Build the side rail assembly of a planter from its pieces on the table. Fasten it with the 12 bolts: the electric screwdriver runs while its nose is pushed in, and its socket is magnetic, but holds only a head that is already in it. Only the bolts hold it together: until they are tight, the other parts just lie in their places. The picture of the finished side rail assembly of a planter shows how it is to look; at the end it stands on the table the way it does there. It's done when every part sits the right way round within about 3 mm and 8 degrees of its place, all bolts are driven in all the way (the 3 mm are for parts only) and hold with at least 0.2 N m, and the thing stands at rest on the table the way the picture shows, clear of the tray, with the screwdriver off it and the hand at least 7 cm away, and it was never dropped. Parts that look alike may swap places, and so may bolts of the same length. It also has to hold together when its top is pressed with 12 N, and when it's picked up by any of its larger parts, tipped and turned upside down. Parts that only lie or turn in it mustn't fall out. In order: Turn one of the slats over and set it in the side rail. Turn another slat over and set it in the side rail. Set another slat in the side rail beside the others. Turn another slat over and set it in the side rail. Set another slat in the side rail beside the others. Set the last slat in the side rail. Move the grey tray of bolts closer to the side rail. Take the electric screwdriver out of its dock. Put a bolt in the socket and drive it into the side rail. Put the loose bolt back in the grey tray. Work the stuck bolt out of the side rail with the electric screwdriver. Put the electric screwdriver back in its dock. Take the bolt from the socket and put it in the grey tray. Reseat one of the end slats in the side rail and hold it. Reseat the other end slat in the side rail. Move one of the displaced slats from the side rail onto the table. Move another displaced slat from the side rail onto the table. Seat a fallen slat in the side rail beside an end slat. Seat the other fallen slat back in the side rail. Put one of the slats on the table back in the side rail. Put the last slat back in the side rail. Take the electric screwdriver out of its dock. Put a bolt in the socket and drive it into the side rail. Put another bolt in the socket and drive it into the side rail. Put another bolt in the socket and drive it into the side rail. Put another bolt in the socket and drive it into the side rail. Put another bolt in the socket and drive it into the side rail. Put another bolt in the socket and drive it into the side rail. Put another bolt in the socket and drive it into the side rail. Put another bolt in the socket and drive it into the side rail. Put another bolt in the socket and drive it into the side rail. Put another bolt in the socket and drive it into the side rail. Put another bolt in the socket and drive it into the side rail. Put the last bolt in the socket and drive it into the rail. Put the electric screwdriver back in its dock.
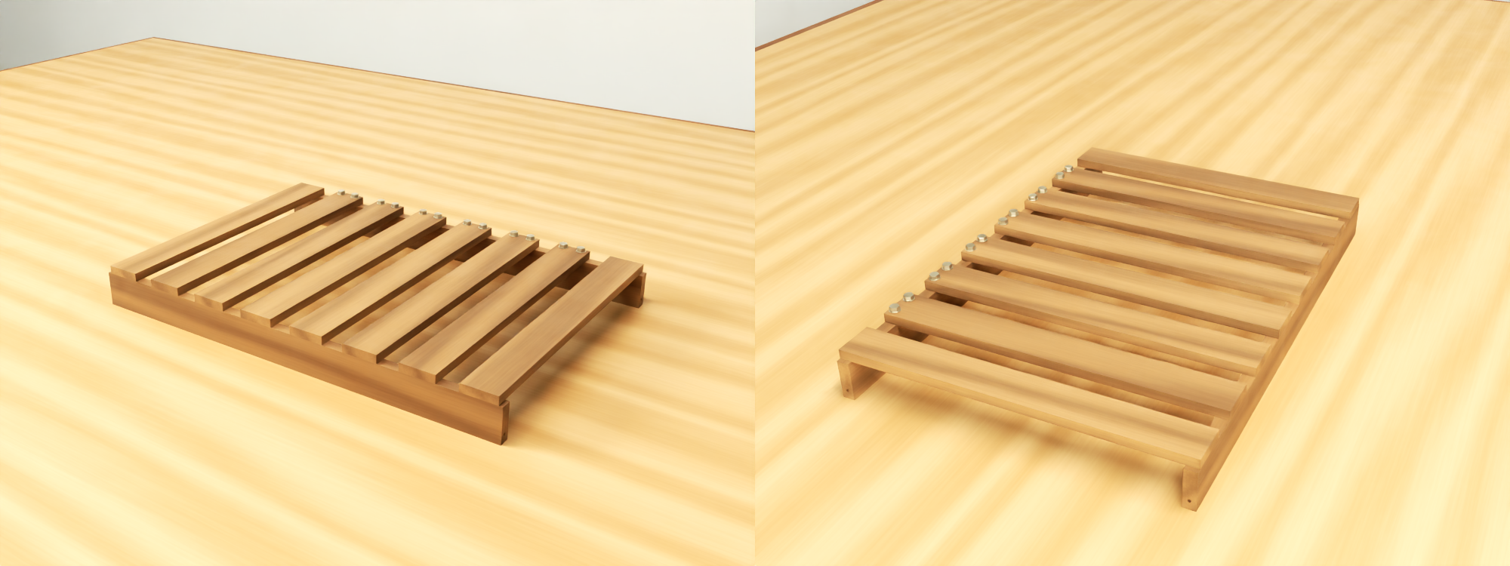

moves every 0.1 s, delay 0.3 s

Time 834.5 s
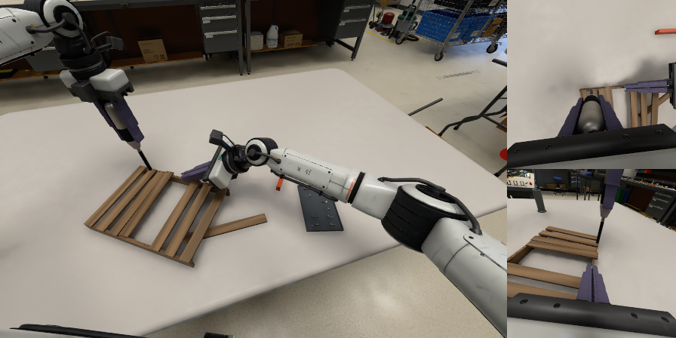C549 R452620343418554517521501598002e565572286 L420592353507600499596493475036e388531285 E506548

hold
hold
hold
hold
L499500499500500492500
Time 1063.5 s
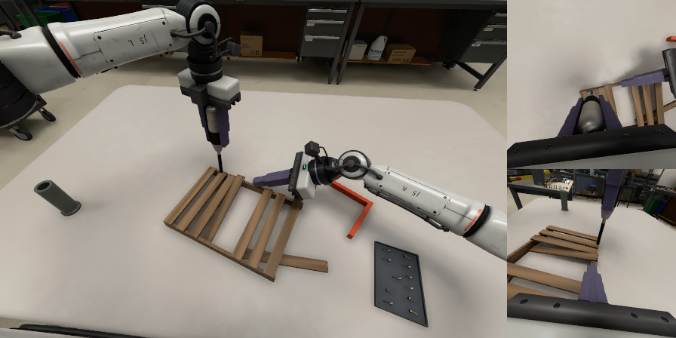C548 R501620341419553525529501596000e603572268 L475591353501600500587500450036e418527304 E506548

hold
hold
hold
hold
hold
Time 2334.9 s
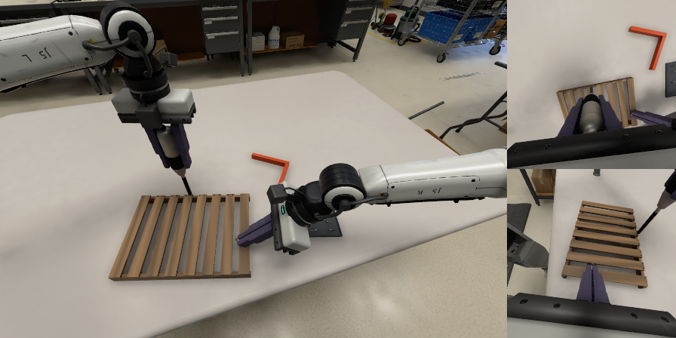C548 R493621300436577499499501600002e604544287 L455591332501600496600498497036e395527290 E501548

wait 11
L500499501
L500497501
hold
L500497501
L499500500
L499503500
L500503500
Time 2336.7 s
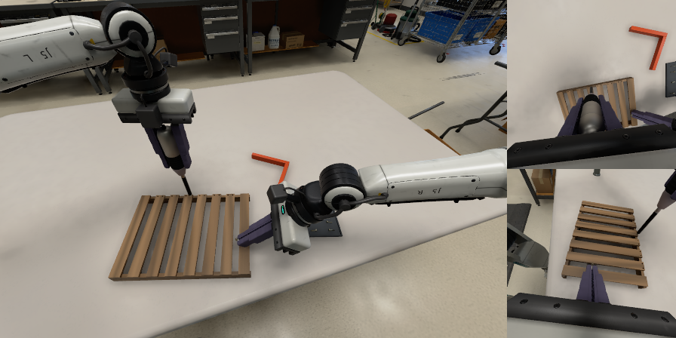C548 R493621300436577499499501600002e604544287 L455591332501600496600498497036e395528290 E501548

hold
hold
hold
hold
hold
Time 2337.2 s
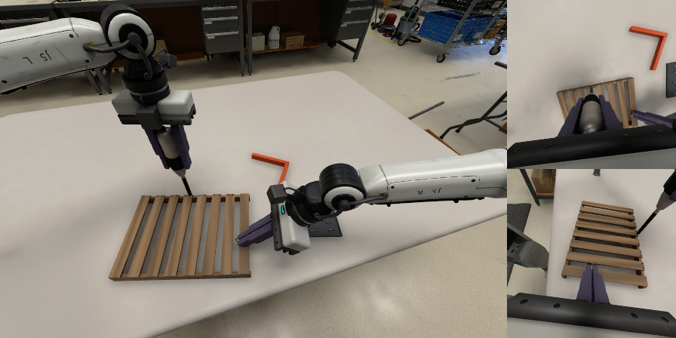C548 R493621300436577499499501600002e604544287 L455591332501600496600498497036e395528290 E501548

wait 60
L500502500
L500504500
L500505500
L500505500
L500505500
L500505500
hold
L500505500
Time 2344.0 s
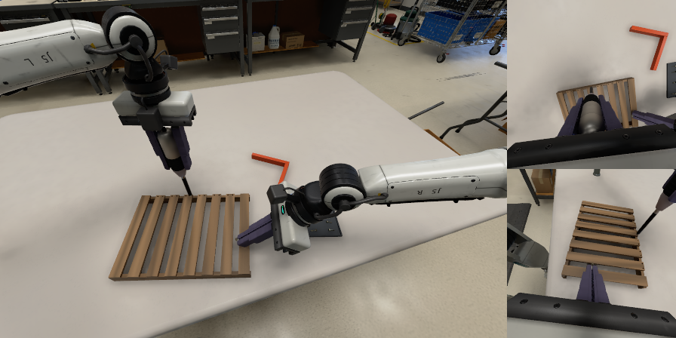C548 R493621300436577499499500600002e604544287 L455592333501600497600499497036e395528290 E501548

hold
hold
hold
hold
L499505500
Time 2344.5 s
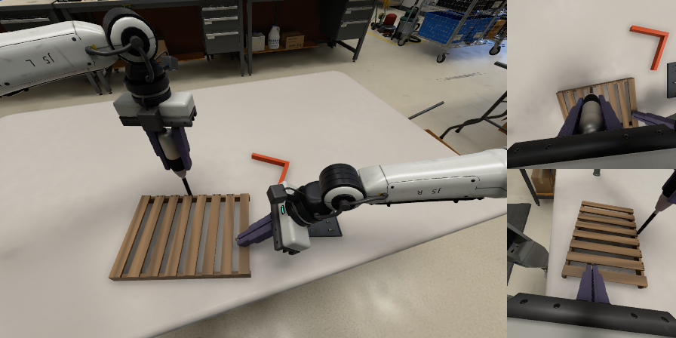C548 R493621300436577499499500600002e604544287 L455592333501600497600499497036e395528290 E501548

hold
hold
L500504500
hold
hold
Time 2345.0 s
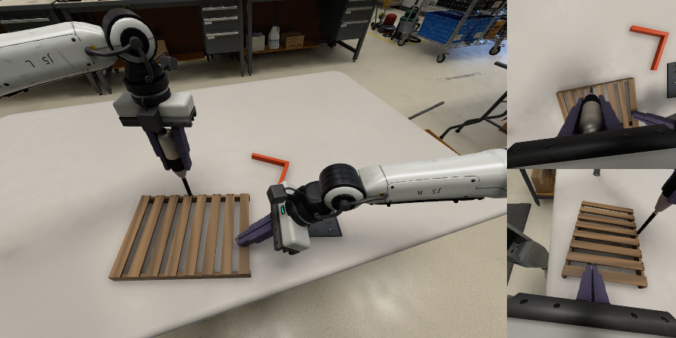C548 R493621300436577499499500600002e604544287 L455593333501600497600498497036e395528290 E501548

hold
hold
hold
hold
L500505500
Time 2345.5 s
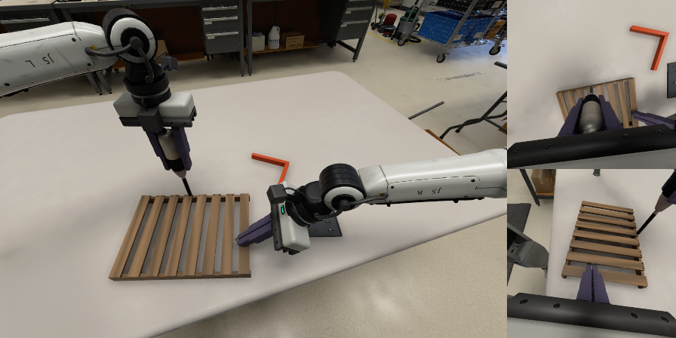C548 R493621300436577499499500600002e604544287 L455593333501600497600499497036e395528290 E501548

hold
hold
hold
hold
hold
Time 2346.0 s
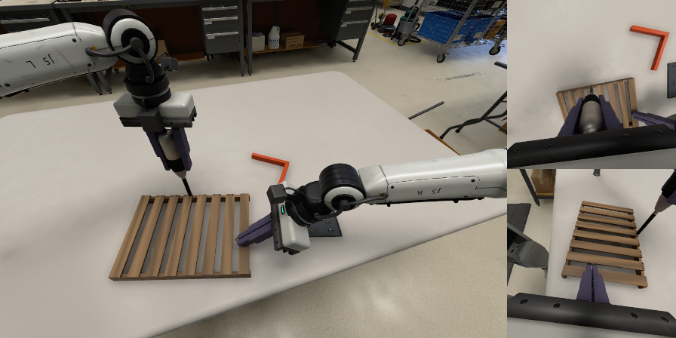C548 R493621300436577499499500600002e604544287 L455593333501600497600499497036e395528290 E501548

hold
hold
hold
L500505500
hold
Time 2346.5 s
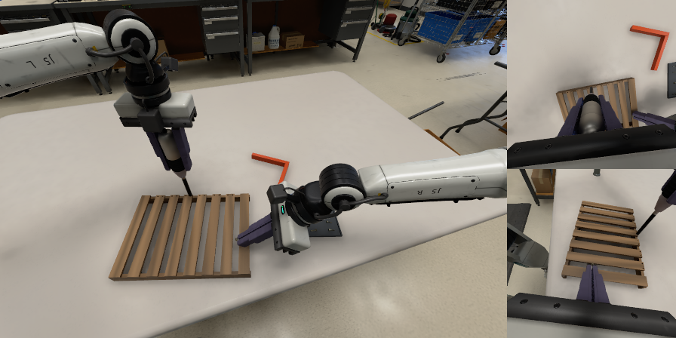C548 R493621300436577499499500600002e604544287 L455593333501600497600499497036e395528290 E501548

hold
hold
hold
hold
L499505500
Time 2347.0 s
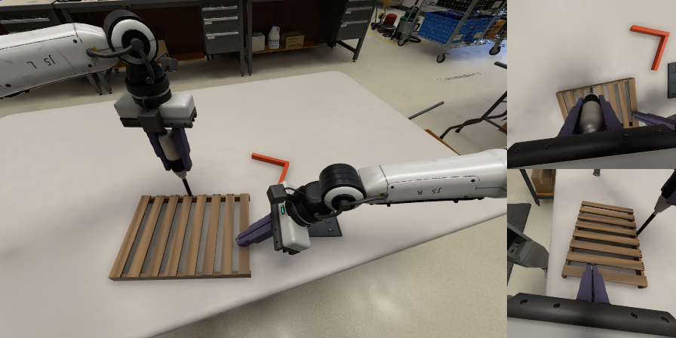C548 R493621300436577499499500600002e604544287 L455593333501600497600499497036e395529290 E501548

hold
hold
hold
hold
L500505500
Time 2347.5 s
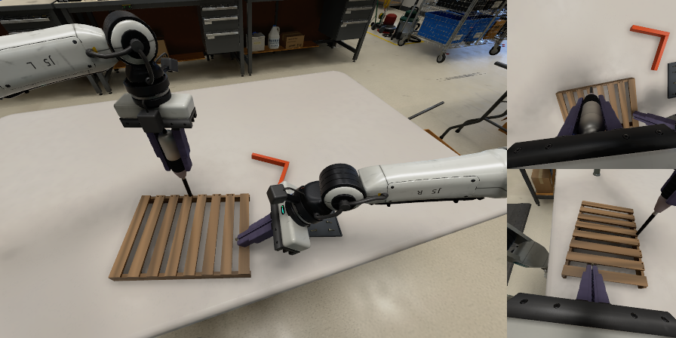C548 R493621300436577499499500600002e604544287 L455593333501600497600498497036e395529290 E501548

hold
hold
hold
hold
L500505500
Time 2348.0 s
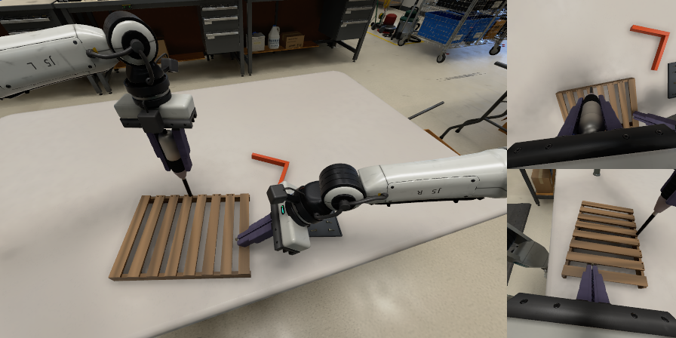C548 R493621300436577499499500600002e604544287 L455593333501600497600499497036e395529290 E501548

hold
hold
hold
L500505500
hold
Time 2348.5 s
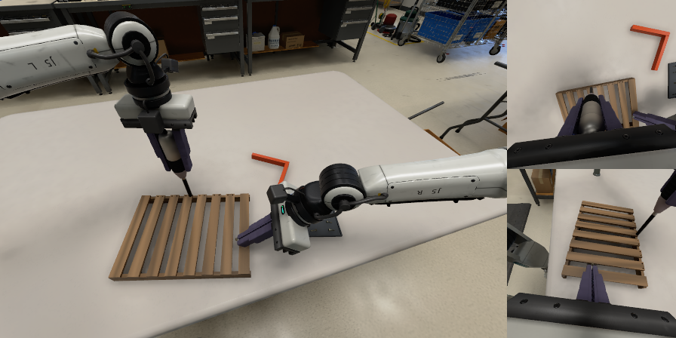C548 R493621300436577499499500600002e604544287 L455594333501600497600499497036e395529290 E501548

L500506500
hold
hold
hold
hold
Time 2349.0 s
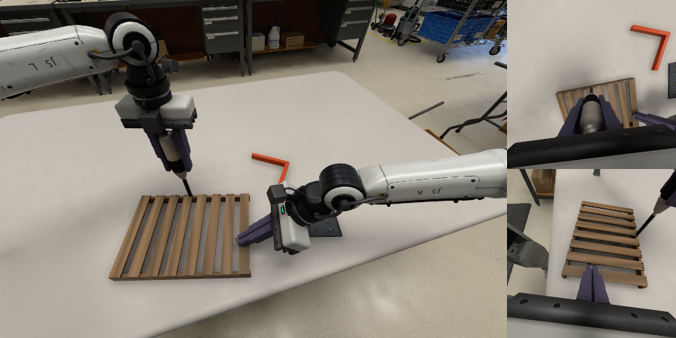C548 R493621300436577499499500600002e604544287 L455594333501600496600499497036e395529291 E501548

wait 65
L500504499
L500502500e500497500
L499499500
L498498500499500498500
L495499501499500495500
L493500501499500493500
L492501500499500493500
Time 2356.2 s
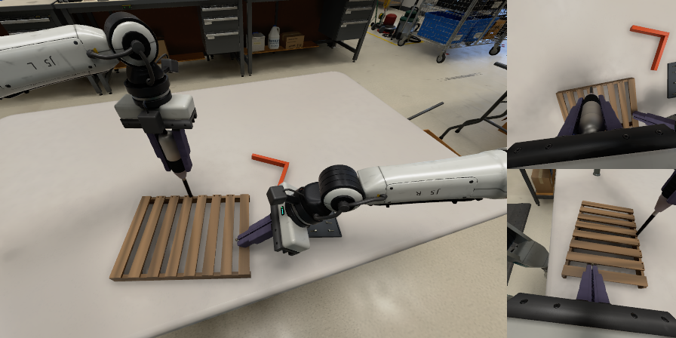C547 R495619300436577499499500600002e606542287 L457591333502600497600498497036e397526290 E501548

L495501500499500496500
L498501500499500499500
hold
hold
hold
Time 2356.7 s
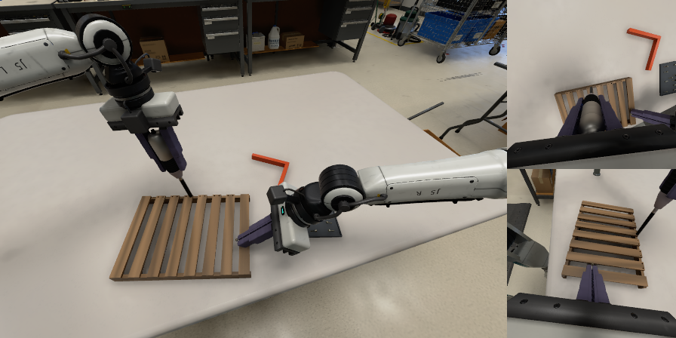C547 R495619300436577499499501600002e606541287 L454591333512599496599488497036e391528286 E501548

hold
hold
hold
hold
hold
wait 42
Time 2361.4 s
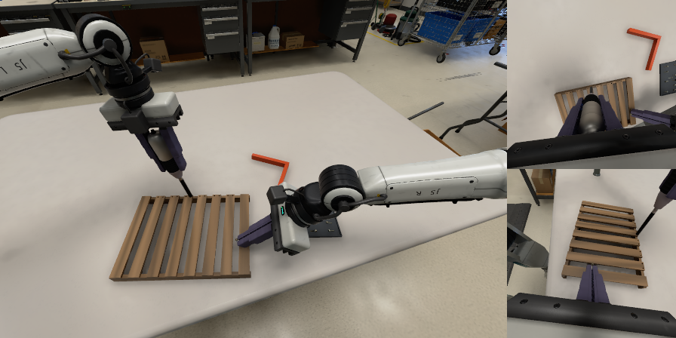C547 R495619300436577499499501600002e606541287 L454591333512599496599488497036e391528286 E501548

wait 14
L498501500499500498500
L494501500499500494500
L489502500499500490500
L485502500499501485500
L484502500499500484500
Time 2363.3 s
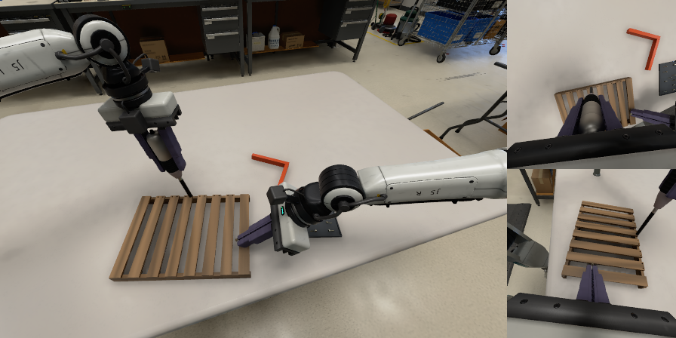C547 R495619300436577499499501600002e606541287 L453591333514599496599486497036e390528285 E501548

L486502500499500487500
L491500500499500492500
hold
L500499501500500499500
hold
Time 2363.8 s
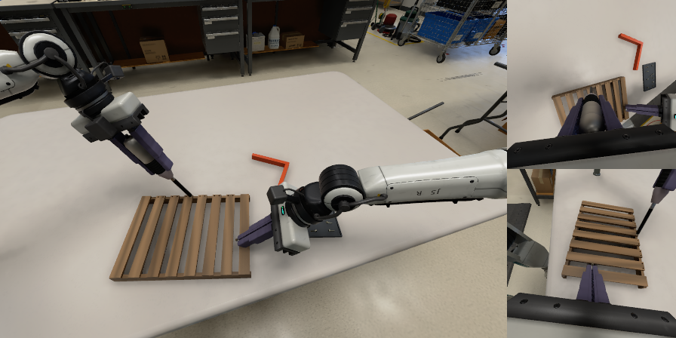C547 R495619300436577499499501600002e606541287 L446592332539592496592461497036e379534274 E501548

L500499501
hold
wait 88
L500497501
R502508499 L501493501
R502506499 L506487502500500499500
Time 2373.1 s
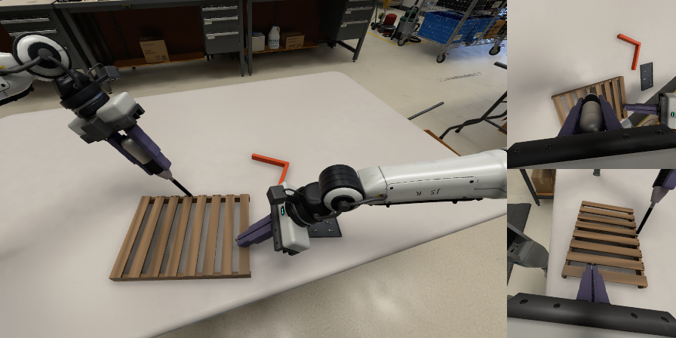C547 R495619300436577499499501600002e606541287 L446592332540591496591460497036e378534273 E501548

R502503499 L514481504500500497500
R502500499 L523477507500500494500
R502497499 L532476510501499491500
R501493500 L537477513502499490500
R500491501 L536479513502499490500
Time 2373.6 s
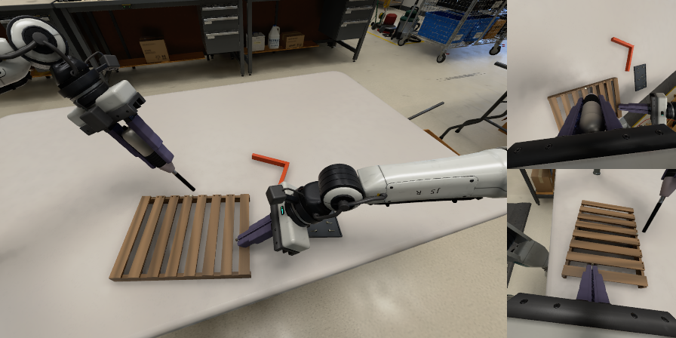C547 R495619299437578499499501600002e606541287 L450586334543590495590457497036e379533274 E501548

R500490505500500501500 L530483511501499491500
R500488513500500504500 L520488508501499494500
R499489523500501506500 L511493505501500496500e503497503
R498491533500501509500 L504497501
R497494541500501511500
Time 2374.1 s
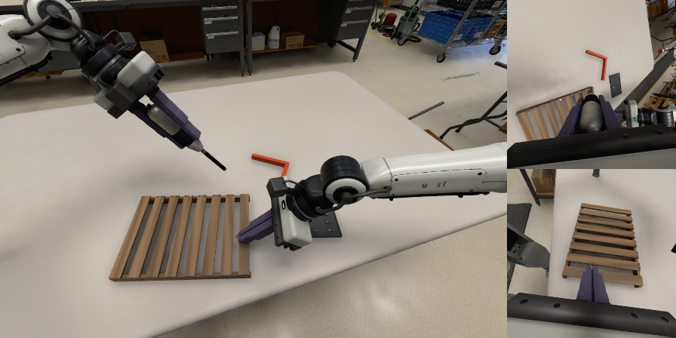C547 R495616300437578499499501600002e606539286 L466575339557582498582443498036e385533281 E501548

R497496545500502512500 L499500500
R498496546501502512500
R499497546501502512500
R498497545501502512500
R496496541501501511500
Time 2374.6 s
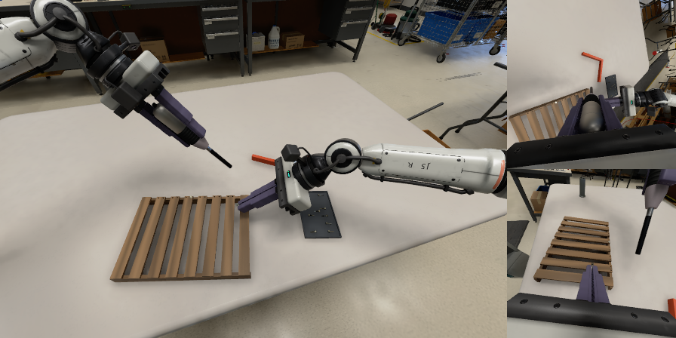C547 R494612321423564499501502600002e608548284 L469575341560580498580440497036e386533282 E501548

R496495532501501509500
R495494522501501506500
R494493512500501503500
R495494504
R497496500
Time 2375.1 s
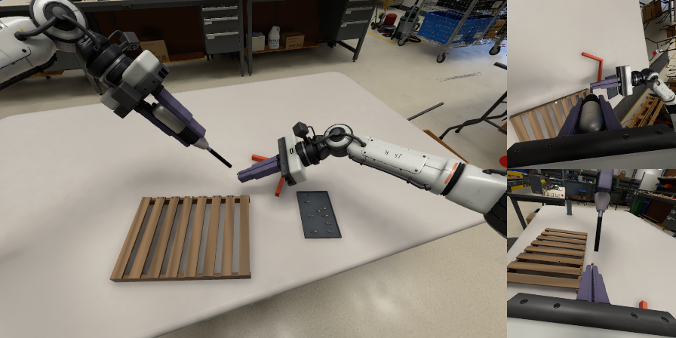C547 R492610342412548501502502600002e600562285 L469575341560580498580440497036e386533282 E501548

hold
hold
hold
hold
hold
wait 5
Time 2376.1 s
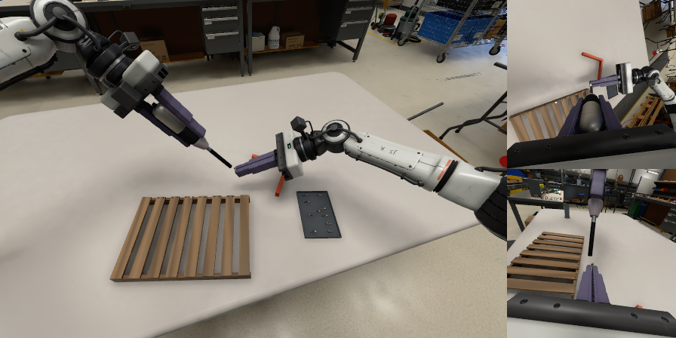C547 R490608344411547502503502600002e597562286 L469575341560580498580440497036e386533282 E501548

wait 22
R500498499
R499497497
R498495496
R497494495
R496494495
R497494497
R498495499
R499497501
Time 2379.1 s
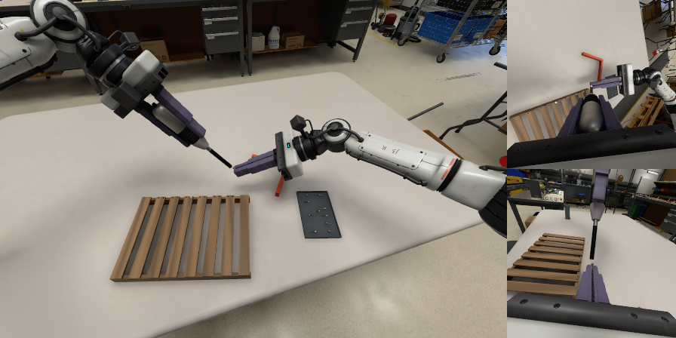C547 R490606343412547502503502600002e599561286 L469575341560580498580440497036e386533282 E501548

R499498500500500499500
R498499500
R498499500501500496500
R499500500500500493500
R500499499500500490500
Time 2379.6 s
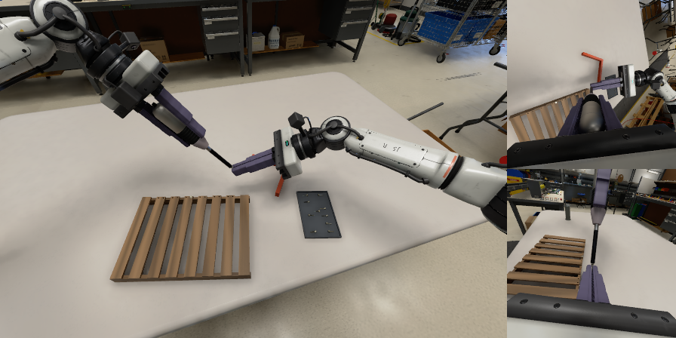C547 R489604342412547502503502600002e599559287 L469575341560580498580440497036e386533282 E501548

R500499499500499488500
R501498500499499487500
R501498500499500487500
R500498500500500491500
hold
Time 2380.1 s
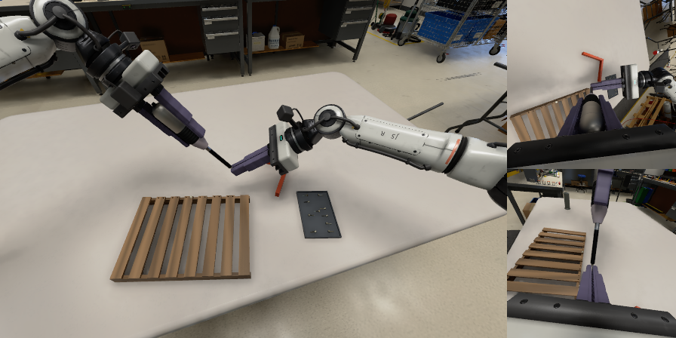C547 R489604342420561502503501600002e596551291 L469575340559581498581441497036e386533282 E501548

R500499500
hold
hold
hold
hold
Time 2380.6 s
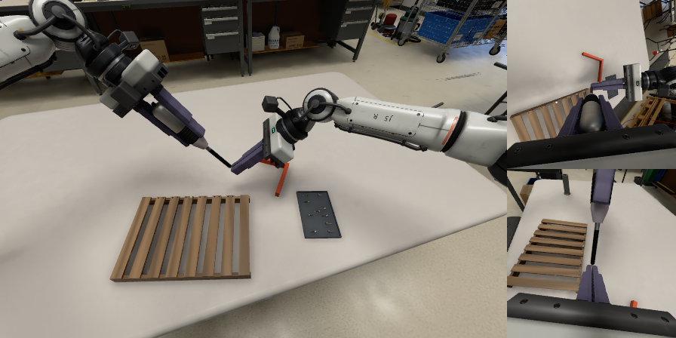C547 R489603342430571501503502600002e593543294 L469575341559581498580441497036e386533282 E501548

hold
L501500500503504500500
R500499499 L501500500508511499500
R501499499 L500500500513517499500
L500500501515521499500
L499500501517523500500
R500500500 L499500501518523500500
